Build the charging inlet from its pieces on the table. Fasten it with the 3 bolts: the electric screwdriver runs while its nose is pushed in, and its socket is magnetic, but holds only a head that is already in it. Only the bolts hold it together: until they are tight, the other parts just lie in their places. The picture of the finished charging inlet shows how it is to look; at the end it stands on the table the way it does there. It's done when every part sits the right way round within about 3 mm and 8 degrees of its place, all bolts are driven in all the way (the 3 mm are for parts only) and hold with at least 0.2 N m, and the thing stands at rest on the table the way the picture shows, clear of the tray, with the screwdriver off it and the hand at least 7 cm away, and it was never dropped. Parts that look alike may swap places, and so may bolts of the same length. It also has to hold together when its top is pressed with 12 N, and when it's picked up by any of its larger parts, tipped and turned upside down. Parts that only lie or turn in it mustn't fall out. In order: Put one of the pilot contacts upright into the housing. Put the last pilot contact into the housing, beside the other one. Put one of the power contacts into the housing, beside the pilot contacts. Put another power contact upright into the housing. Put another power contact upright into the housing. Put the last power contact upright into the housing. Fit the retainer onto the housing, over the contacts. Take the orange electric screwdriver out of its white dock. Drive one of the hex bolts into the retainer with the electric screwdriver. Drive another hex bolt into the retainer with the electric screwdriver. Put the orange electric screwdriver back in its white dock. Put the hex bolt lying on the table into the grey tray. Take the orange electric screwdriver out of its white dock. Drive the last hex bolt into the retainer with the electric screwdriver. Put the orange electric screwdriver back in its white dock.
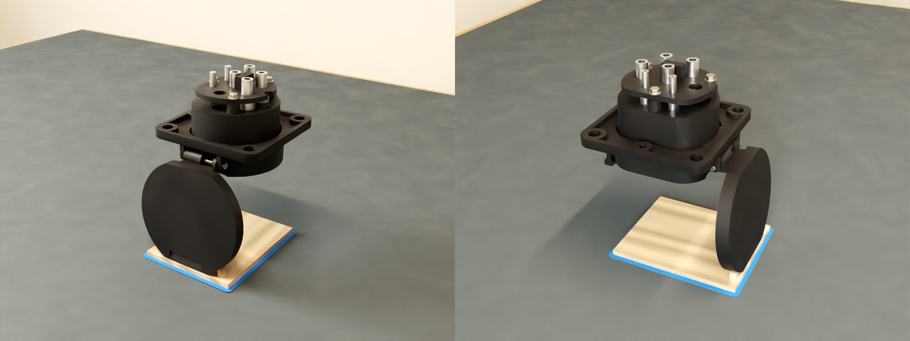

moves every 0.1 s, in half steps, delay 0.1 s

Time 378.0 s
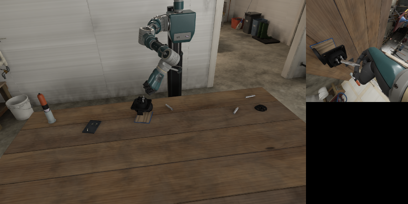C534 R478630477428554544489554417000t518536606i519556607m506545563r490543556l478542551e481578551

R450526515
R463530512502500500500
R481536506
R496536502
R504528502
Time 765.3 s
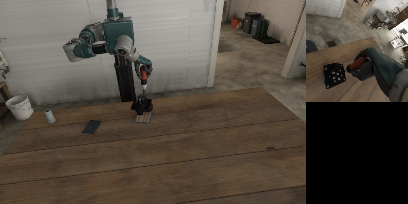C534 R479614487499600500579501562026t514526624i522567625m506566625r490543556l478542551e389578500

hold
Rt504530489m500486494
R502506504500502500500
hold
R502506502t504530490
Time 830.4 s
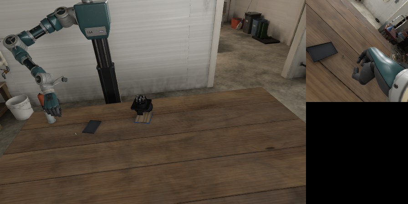C534 R354662469507600503528501404005t518532606i518561608m506544574r490540566l479539559e286576537

R517518496498540498500
R515520495500538500500
R515520493500538500500
R515520493500540500500
R515520495498540500500
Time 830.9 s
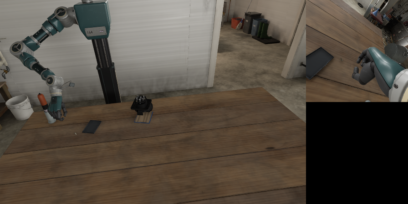C534 R358667467509600500492501400005t518532606i518561608m506544574r490540566l479539559e293587536

R515520495498538500500e533532487
R515520495500538500500
R515520495500538500500
R515522495500540500500
R517520494498538500500
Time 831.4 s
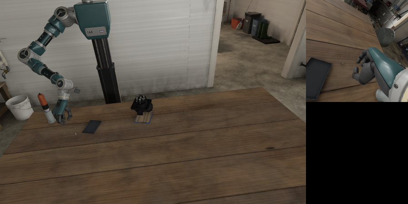C534 R361673465509599496457501410005t518532606i518561608m506544574r490540566l479539559e303596533

R521522492498534500500
R523526490500530500500
R523528488500524500500
R523526488498516500500
R517520492498508500500
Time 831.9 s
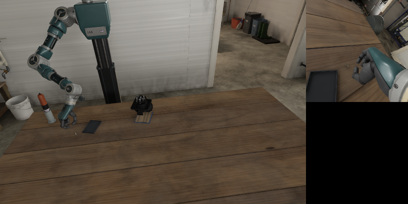C534 R367680461509599493436500423005t518532606i518561608m506544574r490540566l479539559e315604531

R513514495
R506506499
R504502500
hold
hold
R502498502
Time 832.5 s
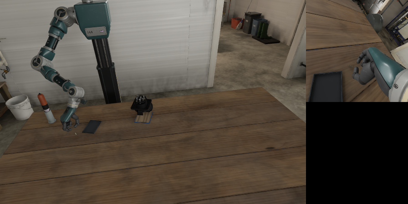C534 R368682460509599493436500423005t518532606i518561608m506544574r490540566l479539559e318605530

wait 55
R504506500
R506514499500500502500e513500491
R508524497
R509528495502498502500
R506528497
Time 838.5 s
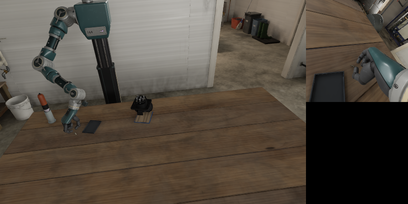C534 R369687459508600494436500423005t518532606i518561608m506544574r490540566l479539559e321606529

R504522498
R502514500
R502508500
hold
hold
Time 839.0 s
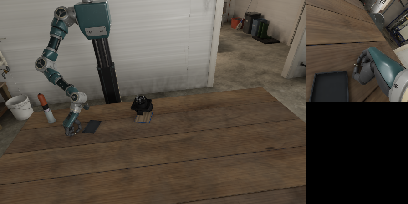C534 R370691459508600494436500423005t518532606i518561608m506544574r490540566l479539559e324608529

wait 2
R500500502
hold
R502502502
hold
R502502502
hold
R502502502
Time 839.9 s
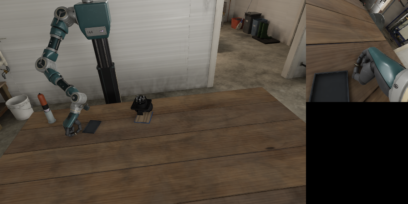C534 R370692459507600494436500423005t518532606i518561608m506544574r490540566l479539559e324608529

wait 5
Rt500503500i500498500
Rt500502499
R502502502t500504498i500496498m500500497r500500498l500500498
Rt501505498i501495498r500500497
R502502504m500500497r500500497l501500497
R502502504t500503499m500500497r500500497
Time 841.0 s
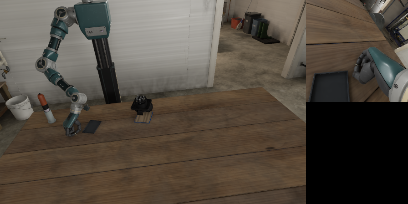C534 R370692459507600494436500423000t518538604i519557606m506543571r490540563l479539557e324608529

Ri500498500m500500497r500500497l501501498
R502502502m500500497r500500497l500500498
Rt500500501i500499501m500500497r500500497l500500498
Ri500500501m500500497l500500498
Rm500501498r500501499l500501499
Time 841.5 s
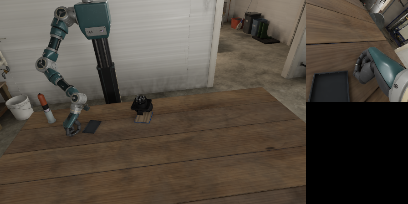C534 R370692459507600494436500423000t518539604i519555606m506544566r490540559l479540554e324608529

R502504502t500502500i500498500m500501498r500501499l500501499
Rm500501498r500501498l500501499
Rt500503499i500497500l500501498
R502502504r500501498
Rm500500499l500501499
